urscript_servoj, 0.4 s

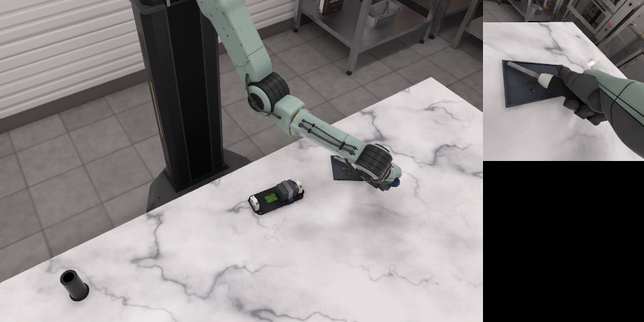R joints -16 30 63 33 -90 -84, 601 260 -4, 1 -6 -100, -18 98 -6, 0, tips 79 114 95, 28 38 84, 7 37 70, -16 38 61. Torso joints 625. Camera 1016 -461 996, -55 34 -76, 53 85 0
servoj([-0.2723, 0.5298, 1.1053, 0.5824, -1.5722, -1.4606])
rq_move(255)
set_thumb([0.079, 0.114, 0.095])
set_index([0.028, 0.038, 0.084])
set_middle([0.007, 0.037, 0.070])
set_ring([-0.016, 0.038, 0.061])
set_torso([0.625])

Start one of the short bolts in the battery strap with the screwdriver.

servoj([-0.2979, 0.5160, 1.1558, 0.4927, -1.5875, -1.3973])
set_thumb([0.079, 0.114, 0.096])
set_index([0.028, 0.038, 0.079])
set_middle([0.006, 0.040, 0.069])
set_ring([-0.016, 0.041, 0.058])
